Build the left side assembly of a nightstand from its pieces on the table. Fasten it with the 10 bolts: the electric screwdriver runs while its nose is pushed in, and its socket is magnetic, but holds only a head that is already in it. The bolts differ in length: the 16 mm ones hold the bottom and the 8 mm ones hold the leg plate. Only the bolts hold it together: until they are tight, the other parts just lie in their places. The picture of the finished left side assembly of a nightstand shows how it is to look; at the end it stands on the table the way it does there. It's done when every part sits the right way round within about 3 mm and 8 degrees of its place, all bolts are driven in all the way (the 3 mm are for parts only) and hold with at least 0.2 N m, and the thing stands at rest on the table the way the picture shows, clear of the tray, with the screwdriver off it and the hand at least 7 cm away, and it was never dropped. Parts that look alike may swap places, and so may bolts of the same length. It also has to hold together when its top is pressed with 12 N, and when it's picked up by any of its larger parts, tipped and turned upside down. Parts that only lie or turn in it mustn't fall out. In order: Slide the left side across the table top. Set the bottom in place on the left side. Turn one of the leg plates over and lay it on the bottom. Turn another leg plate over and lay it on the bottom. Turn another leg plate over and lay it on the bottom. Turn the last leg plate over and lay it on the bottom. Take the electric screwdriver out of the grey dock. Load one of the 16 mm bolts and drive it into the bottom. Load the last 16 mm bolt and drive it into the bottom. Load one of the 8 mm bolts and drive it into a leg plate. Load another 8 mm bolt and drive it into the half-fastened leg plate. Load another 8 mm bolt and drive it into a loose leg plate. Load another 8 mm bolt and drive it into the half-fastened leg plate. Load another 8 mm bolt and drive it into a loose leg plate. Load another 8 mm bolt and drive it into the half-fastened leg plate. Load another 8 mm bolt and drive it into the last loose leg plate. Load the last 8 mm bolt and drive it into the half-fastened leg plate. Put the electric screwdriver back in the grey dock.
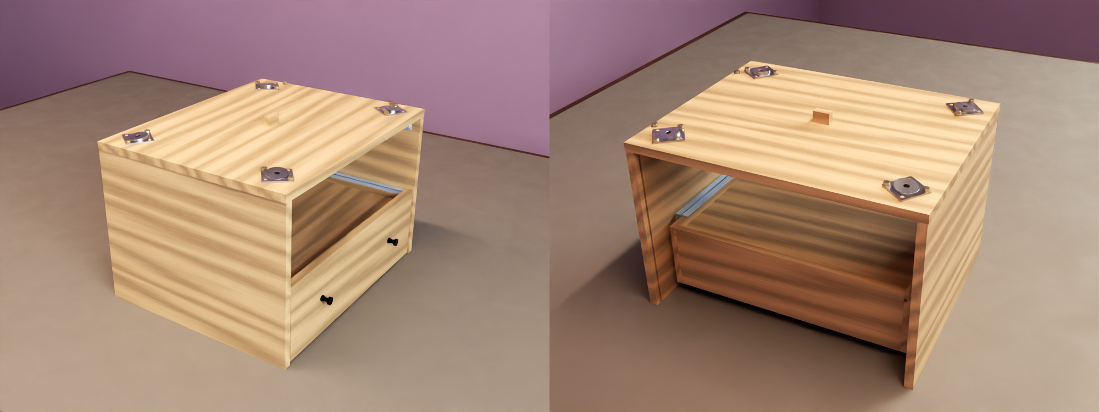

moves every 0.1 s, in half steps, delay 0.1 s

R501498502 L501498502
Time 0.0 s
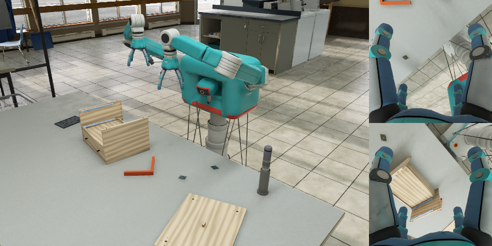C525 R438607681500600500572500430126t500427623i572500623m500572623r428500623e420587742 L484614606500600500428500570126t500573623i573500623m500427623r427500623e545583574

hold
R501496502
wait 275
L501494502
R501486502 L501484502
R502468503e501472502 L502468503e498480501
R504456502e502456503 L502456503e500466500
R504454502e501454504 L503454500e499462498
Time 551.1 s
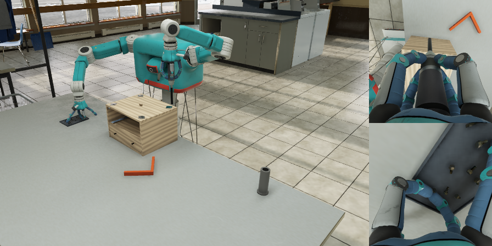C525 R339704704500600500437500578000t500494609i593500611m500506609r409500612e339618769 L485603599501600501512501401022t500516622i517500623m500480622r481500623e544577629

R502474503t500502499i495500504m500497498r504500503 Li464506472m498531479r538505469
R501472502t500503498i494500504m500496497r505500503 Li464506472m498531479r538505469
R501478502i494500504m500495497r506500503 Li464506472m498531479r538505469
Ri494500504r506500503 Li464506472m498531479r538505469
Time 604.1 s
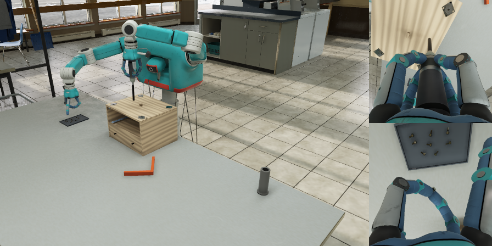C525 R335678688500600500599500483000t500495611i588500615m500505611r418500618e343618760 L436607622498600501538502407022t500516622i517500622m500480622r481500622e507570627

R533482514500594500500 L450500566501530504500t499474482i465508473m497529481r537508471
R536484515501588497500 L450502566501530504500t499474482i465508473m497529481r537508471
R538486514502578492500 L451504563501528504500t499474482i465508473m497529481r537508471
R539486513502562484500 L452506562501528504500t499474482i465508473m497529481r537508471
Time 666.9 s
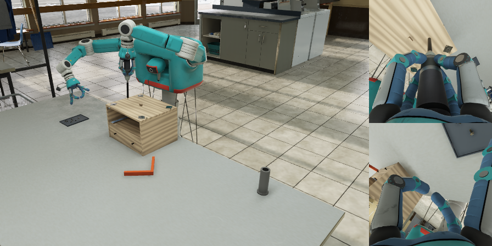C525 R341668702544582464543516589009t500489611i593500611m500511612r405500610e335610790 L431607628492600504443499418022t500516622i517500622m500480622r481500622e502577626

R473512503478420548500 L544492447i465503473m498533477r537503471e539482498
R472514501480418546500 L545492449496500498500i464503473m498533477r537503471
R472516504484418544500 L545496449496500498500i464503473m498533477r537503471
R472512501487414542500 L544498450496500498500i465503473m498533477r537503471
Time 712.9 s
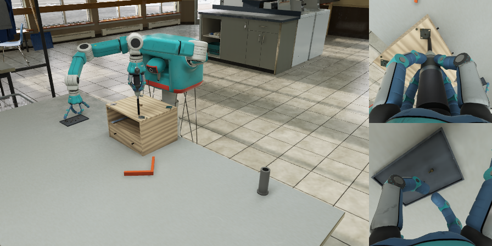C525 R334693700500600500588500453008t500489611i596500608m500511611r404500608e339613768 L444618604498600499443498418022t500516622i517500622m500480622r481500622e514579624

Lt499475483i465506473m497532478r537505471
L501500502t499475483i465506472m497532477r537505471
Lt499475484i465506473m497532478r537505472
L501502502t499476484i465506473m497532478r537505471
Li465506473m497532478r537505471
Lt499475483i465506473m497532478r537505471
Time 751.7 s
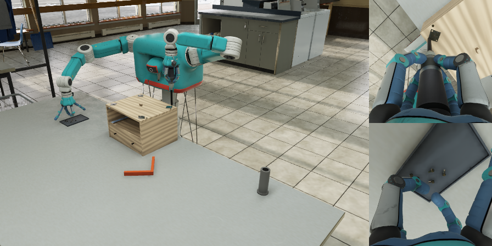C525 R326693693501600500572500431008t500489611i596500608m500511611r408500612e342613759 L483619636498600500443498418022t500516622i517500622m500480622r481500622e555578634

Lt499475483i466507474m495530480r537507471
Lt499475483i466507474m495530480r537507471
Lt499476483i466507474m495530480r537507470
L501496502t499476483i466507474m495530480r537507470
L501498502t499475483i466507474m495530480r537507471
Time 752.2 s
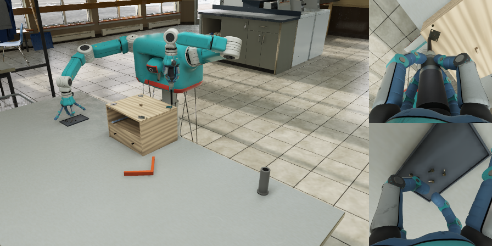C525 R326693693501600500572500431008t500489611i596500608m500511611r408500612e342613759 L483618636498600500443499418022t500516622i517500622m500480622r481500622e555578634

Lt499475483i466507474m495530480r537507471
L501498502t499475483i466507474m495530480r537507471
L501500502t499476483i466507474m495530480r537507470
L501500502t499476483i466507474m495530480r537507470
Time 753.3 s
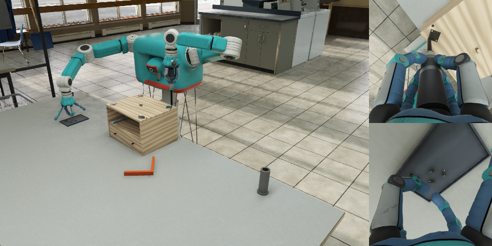C525 R326693693501600500572500431008t500489611i596500608m500511611r408500612e342613759 L483619636498600500443498418022t500516622i517500622m500480622r481500622e555578634

Lt499476483i466507474m495530480r537507471
L501498502t499476483i466507474m495530480r537507471
L501494502t499476483i466507474m495530480r537507471
L501492502t499476483i466507474m495530480r537507471
L501490502t499475483i466507474m495530480r537507470
L501490502t499475483i466507474m495530480r537507470
Lt499476483i466507474m495530480r537507471
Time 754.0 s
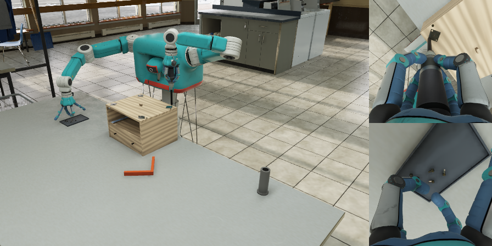C525 R326693693501600500572500431008t500489611i596500608m500511611r408500612e342613759 L483618636498600500443499418022t500516622i517500622m500480622r481500622e555578634

Lt499476484i466507475m495530480r537507471
Lt499476483i466507474m495530480r537507471
L501498502t499475483i466507474m495530480r537507470
L501500502t499475483i466507474m495530480r537507470
L501500502t499476483i466507474m495530480r537507471
L501498502t499476484i466507475m495530480r537507471
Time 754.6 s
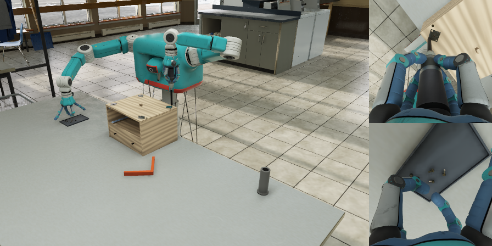C525 R326693693501600500572500431008t500489611i596500608m500511611r408500612e342613759 L483619636498600500443499418022t500516622i517500622m500480622r481500622e555578634

L501498502t499475483i466507474m495530480r537507471
L501500502t499475483i466507474m495530480r537507470
Lt499476483i466507474m495530480r537507470
Lt499476484i466507475m495530480r537507471
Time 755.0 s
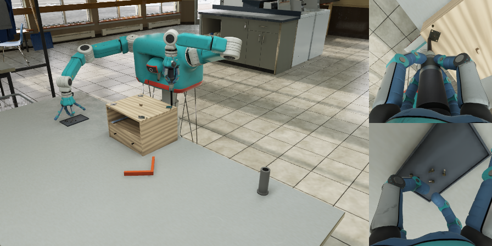C525 R326693693501600500572500431008t500489611i596500608m500511611r408500612e342613759 L483619636498600500443499418022t500516622i517500622m500480622r481500622e555578633

Lt499476483i466507474m495530480r537507471
Lt499475483i466507474m495530480r537507471
Lt499475483i466507475m495530480r537507471
Lt499476484i466507475m495530480r537507471
Lt499476484i466507475m495530480r537507471
L501500502t499475483i466507474m495530480r537507470
L501504502t499475483i466507475m495530480r537507471
L501506502t499475483i466507474m495530480r537507471
L501508502t499476484i466507475m495530480r537507471
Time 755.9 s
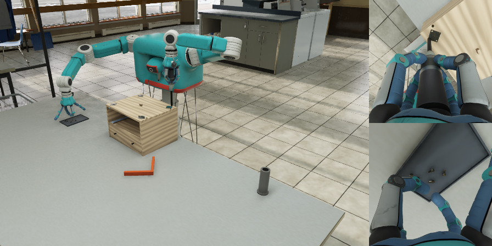C525 R326693693501600500572500431008t500489611i596500608m500511611r408500612e342613759 L483620636498600500443498418022t500516622i517500622m500480622r481500622e555578633

R500496500501500502500 Lt499476484i466507475m495530480r537507471
Lt499476483i466507474m495530480r537507470
Lt499475483i466507474m495530480r537507470
Lt499475483i466507475m495530480r537507471
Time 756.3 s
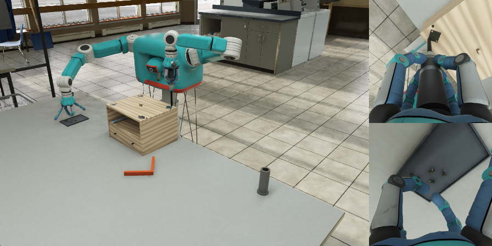C525 R326692693500600500572500431008t500489611i596500608m500511611r408500612e342613758 L483620636498600500443498418022t500516622i517500622m500480622r482500622e555579633

Lt499476484i466507475m495530480r537507471
L502506499t499476484i466507475m495530480r537507471
Lt499476484i466507475m495530480r537507471
Lt499475483i466507474m495530480r537507471
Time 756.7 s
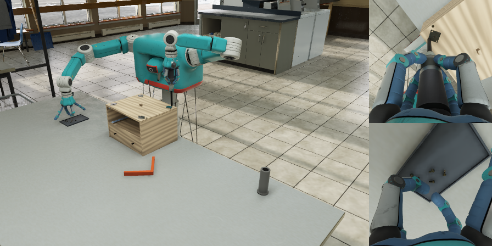C525 R326692693500600500572500431008t500489611i596500608m500511611r408500612e342613758 L482621636498600500443498418022t500515622i517500622m500480622r481500622e555579633

L501504502t499475483i466507475m495530480r537507471
L501506502t499475483i466507474m495530480r537507471
Lt499476484i466507475m495530480r537507471
Lt499476484i466507475m495530480r537507471
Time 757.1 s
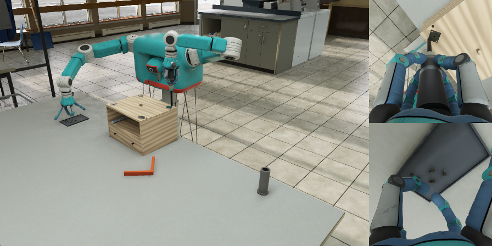C525 R326692693500600500572500431008t500489611i596500608m500511611r408500612e342613758 L482621636498600500443498418022t500515622i517500622m500480622r482500622e555579633

Lt499476484i466507475m495530480r537507471
L501506502t499475483i466507475m495530480r537507471
Lt499475483i466507475m495530480r537507471
Lt499476484i466507475m495530480r537507471
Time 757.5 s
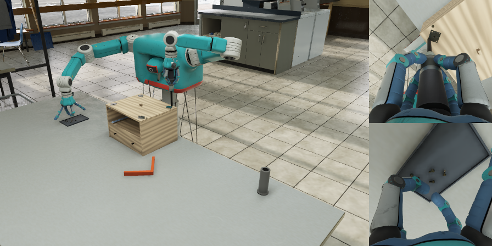C525 R326692693500600500572500431008t500489611i596500608m500511611r408500612e342613758 L482621636498600500443498418022t500515622i517500622m500480622r482500622e555579633

L502506499t499476484i466507475m495530480r537507471
Lt499476484i466507475m495530480r537507471
L501506502t499475483i466507475m495530480r537507471
L501506502t499475483i466507474m495530480r537507471
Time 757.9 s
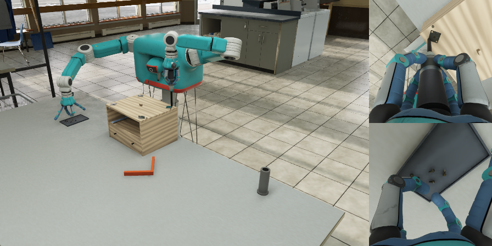C525 R326692693500600500572500431008t500489611i596500608m500511611r408500612e342613758 L482621636498600500443499418022t500515622i517500622m500480622r481500622e555579633

Lt499476484i466507475m495530480r537507471
Lt499476484i466507475m495530480r537507471
L503508501t499476484i466507475m495530480r537507471
Lt499475483i466507474m495530480r537507471
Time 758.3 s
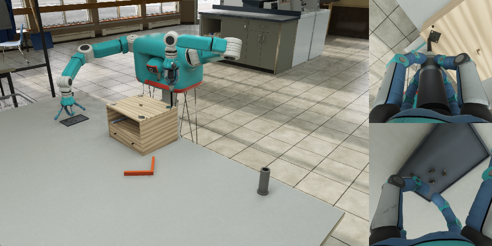C525 R325692693500600500572500431008t500489611i596500608m500511611r408500612e342613758 L482621636498600500443498418022t500516622i517500622m500480622r482500622e555579633

R501500502 L500506500t499476484i466507475m495530480r537507471
R502506503 L500506500t499476484i466507475m495530480r536507472
R501512509500502500500 Lt499476484i466507475m495530480r536507472
R500520512500506500500 Lt499476483i466507474m495530480r537507471
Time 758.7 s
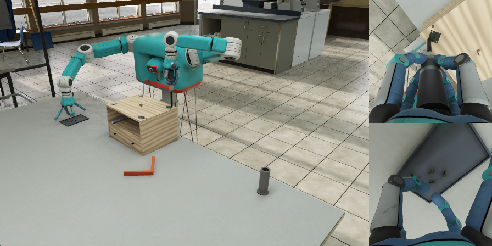C525 R326693693500600500572500431008t500489611i596500608m500511611r408500612e342614759 L482622636498600500443498418022t500516622i517500622m500480622r481500622e555579633

R499526513500506500500 Lt499476484i466507475m495530480r537507471
R499526510500506500500 Lt499476483i466507474m495530479r537507471
R500522507 Lt499476484i466507475m495530480r536507472
R502518503 Lt499476484i466507475m495530480r537507472
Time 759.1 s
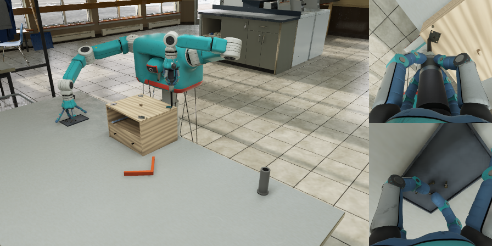C525 R325699696500600500569500428008t500489611i596500608m500511611r408500612e342616760 L482622636498600500443498418022t500516622i517500622m500480622r481500622e555579633

R501514502 Lt499476484i466507475m495530480r537507471
R500510500 Lt499476484i466507475m495530480r537507471
R500506500 Lt499476484i466507475m495530480r537507472
R500502500 Lt499476483i466507474m495530479r537507471
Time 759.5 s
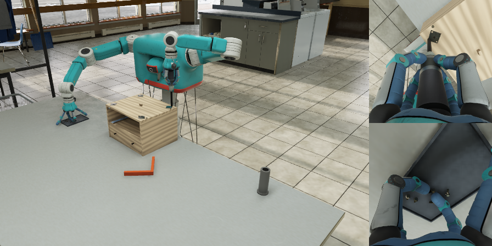C525 R325703696500600500569500428008t500489611i596500608m500511611r408500612e343619759 L482622636498600500443498418022t500516622i517500622m500480622r481500622e555579633

R500502500m500501501 Lt499476484i466507475m495530480r537507472
L500508500t499476484i466507475m495530480r536507472
Rt500499501 Lt499476484i466507475m495530480r537507472
Lt499476484i466507475m495530480r537507471
Rm500502502 Lt499476484i466507475m495530480r537507471
Rt500499502 Lt499476484i466507475m495530480r537507472
Rt500500502m500500502 Lt499476484i466507475m495530480r536507472
Rt500504501m500496501 Lt499476484i466507475m495530480r537507472
Lt499476484i466507474m495530480r537507471
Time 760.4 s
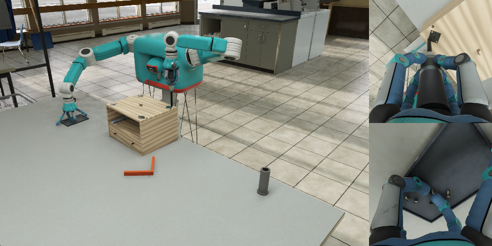C525 R325703696500600500569500428007t500490611i596500608m500510611r408500612e343619759 L483622636498600499443498418022t500516622i517500622m500480622r481500622e555579633

Rt500505500m500495500 Lt499476484i466507474m495530480r537507471
Rt500504501m500496501 Lt499476484i466507475m495530480r537507472
Rt500499500i499500501m500501500r496500497 Lt499476484i466507475m495530480r536507472
Rt500499500i498500502m500500499r497500497 Lt499476484i466507475m495530480r537507472
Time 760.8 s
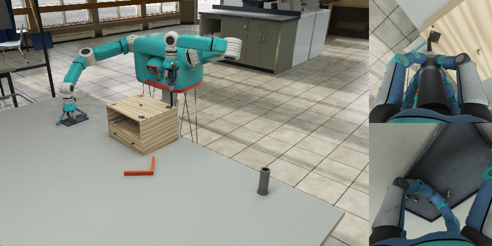C525 R325703696500600500569500428000t500495611i596500608m500506611r408500612e343619759 L482622636498600499443498418022t500516622i517500622m500480622r481500622e555579633

Rr498500498 Lt499476484i466507474m495530480r537507471
Ri498500502 Lt499476484i466507475m495530480r537507471
Rr501500501 Lt499476484i466507475m495530480r537507472
Rt500502499i497500502m500496498r503500503 Lt499476484i466507475m495530480r536507472
Ri496500503r505500504 Lt499476483i466507474m495530479r537507471
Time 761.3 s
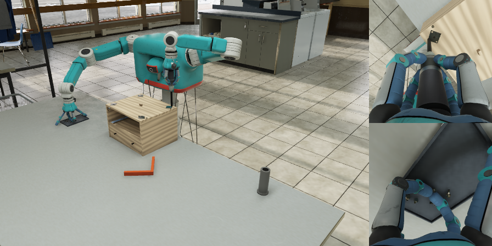C525 R325703696500600500569500428000t500494610i595500610m500506610r406500610e343619759 L482622636498600500443498418022t500516622i517500622m500480622r481500622e555579633

Ri495500504r505500504 Lt499476484i466507475m495530480r537507471
Ri495500504 Lt499476484i466507474m495530480r537507471
R501496502r504500503 Lt499476484i466507475m495530480r536507472
R501492502i495500504 Lt499476484i466507475m495530480r537507472
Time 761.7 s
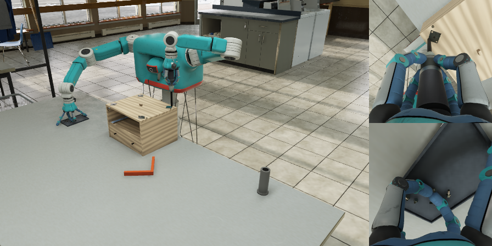C525 R325703696500600500569500428000t500494610i594500611m500506610r410500613e343619759 L482622636498600500443498418022t500516622i517500622m500480622r481500622e555579633

R500482500t500503498i495500504m500495497 Lt499476484i466507475m495530480r537507471
R499474498i495500504m500494496r504500503 Lt499476484i466507475m495530480r537507471
R502472499t500504498i495500504r504500503 Lt499476483i466507474m495530480r537507471
R503476501i494500504 Lt499476483i466507474m495530480r537507471
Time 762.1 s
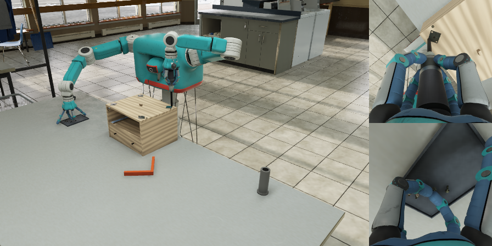C525 R325701696500600500569500428000t500494610i589500614m500506610r413500616e342617760 L482622636498600500443498418022t500516622i517500622m500480622r481500622e555579633

R500482500t500504497r501500501 Lt499476484i466507475m495530480r537507472
Ri497500502 Lt499476484i466507474m495530480r537507471
Ri497500502 Lt499476484i466507474m495530480r537507471
Lt499476484i466507474m495530480r537507471
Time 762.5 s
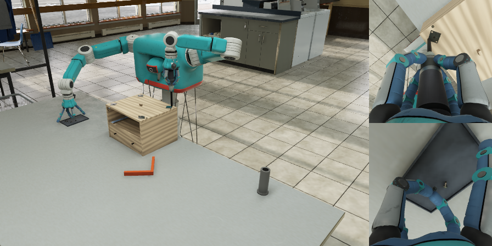C525 R325697696500600500569500428000t500495611i584500618m500506611r416500618e342615761 L482622636498600500443498418022t500515622i517500622m500480622r481500622e555579633

Ri498500501 Lt499476484i466507474m495530480r537507471
Lt499476484i466507474m495530480r537507471
Lt499476484i466507474m495530480r537507471
Ri499500500 Lt499476484i466507474m495530480r537507471
Ri498500501 Lt499476484i466507474m495530480r537507471
Ri498500501 Lt499476484i466507474m495530480r537507471
Ri497500501 Lt499476484i466507474m495530480r537507471
Lt499476484i466507474m495530480r537507471
Ri498500501 Lt499476484i466507474m495530480r537507471
Ri498500501 Lt499476484i466507474m495530480r537506471
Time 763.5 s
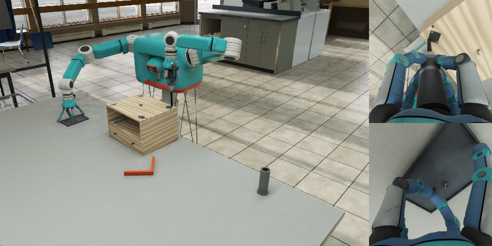C525 R325698696500600500569500428000t500495611i578500621m500506611r416500618e342615761 L482622636498600500443498418022t500515622i517500622m500480622r481500622e555579633

Lt499476484i466507474m495530480r537506471
Lt499476484i466507474m495530480r537506471
Lt499476484i466507474m495530480r537506471
Lt499476484i466507474m495530480r537506471
Lt499476484i466507474m495530480r537506471
Lt499476484i466507474m495530480r537506471
R502494499500504500500 L503506501t499476484i466507474m495530480r537506471
R502486499500514500500 L503504501t499476484i466507474m495530480r537506471
R504474499500526500500 L502500499t499476484i466507474m495530480r536507472
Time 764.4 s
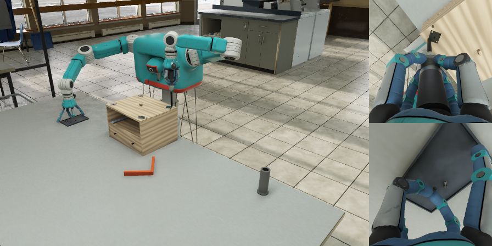C525 R326697696500600500567500426000t500495611i576500622m500506611r416500618e342615761 L482622636498600500443498418022t500516622i517500622m500480622r481500622e555579633

R511460502500544500500 L501494502t499476484i466507474m495530480r536507472
R520448501500556500500 L501488502t499476484i466507475m495530480r537506472
R529438500501552497500 L501478502t499476484i466507474m495530480r537506471
R536440500500540493500 L496464505t499475483i466507474m495530479r537506470
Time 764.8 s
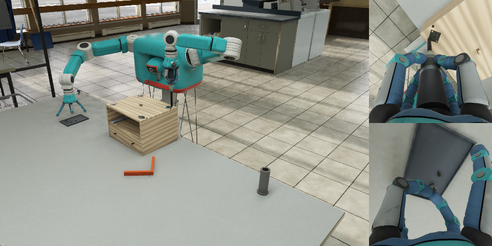C525 R328690696500600500543500410000t500495611i576500622m500506611r416500618e340610763 L482621636498600500443499418022t500516622i517500622m500480622r481500622e555579633

R538448504500524486500 L487452509t499476483i466507474m495530480r537506471
R540458503501514476500m500493495 L474448515t499476484i466507474m495530480r537506471
R538468499499514469500 L458448520501498502500t499476484i466507474m495530480r537506471
R533476500500516467500 L445454526502498503500t499476483i466507474m495530480r537506471
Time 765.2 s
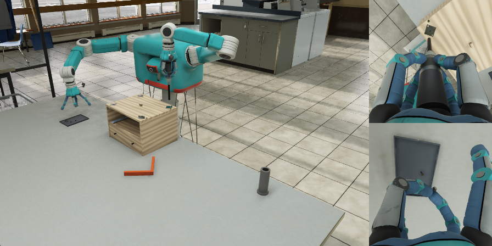C525 R337678696514599500522497402000t500495611i576500622m500506611r416500618e339605765 L478611638498600500443498418022t500516622i517500622m500480622r481500622e550577632

R533480503499516465500 L435464533t499476483i466507474m495530480r537506471
R535482503498514463500 L430472536501500502500t499476483i466507474m495530480r537506471
R537484502496514464500 L428478535502498503500t499476484i466507474m495530480r537506471
R536486500496514464500 L426482536t499476484i466507474m495530480r537506471
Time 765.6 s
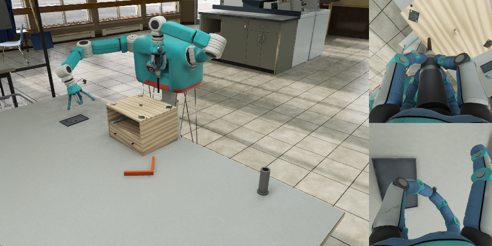C525 R345675696539592495508491401000t500495611i576500622m500506611r416500618e338608768 L464604645496600501444499417022t500516622i517500622m500480622r481500622e535574627

R539488501494514466500 L427488538502498503500t499476483i466507474m495530480r537506471
R539490501491514465500 L426492537502498503500t499475483i466507474m495530480r537506471
R538490499491514465500 L426494536t499475483i466507474m495530480r537506471
R537492498493516467500 L425496539502498503500t499476484i466507474m495530480r537506471
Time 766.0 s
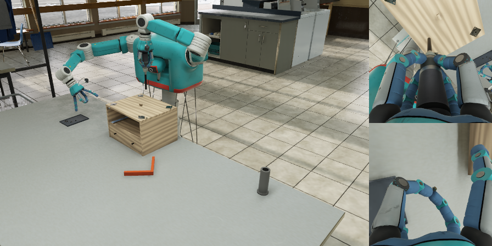C525 R353673696558581487496487401000t500495611i576500622m500506611r416500618e338613772 L449603651494600503445499416022t500516622i517500622m500480622r481500622e517572626

R537492498491516468500 L427500538t499476484i466507474m495530480r537506471
R537494498489516469500 L426502537502498503500t499476484i466507474m495530480r537506471
R537496498489516472500 L424504538t499475483i466507474m495530480r537506471
R536496496489518472500 L427508538502500503500t499475483i466507474m495530480r537506471
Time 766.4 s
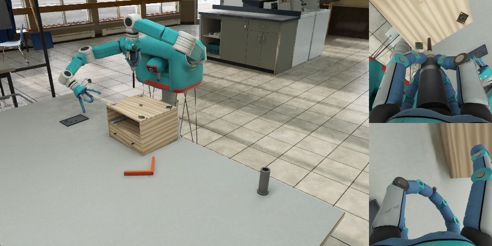C525 R362671694575561473479483404000t500495610i576500622m500506611r416500618e338619777 L430604660492600504447500415022t500516622i517500622m500480622r481500622e500571629

R534496497487520473500 L429510537501498504500t499476484i466507474m495530480r537506471
R534498497487522473500 L428512535501498504500t499476484i466507474m495530480r537506471
R533500495485522474500 L428516535502498503500t499476483i466507474m495530480r537506471
R532500494485524477500 L430522536t499475483i466507474m495530480r537506471
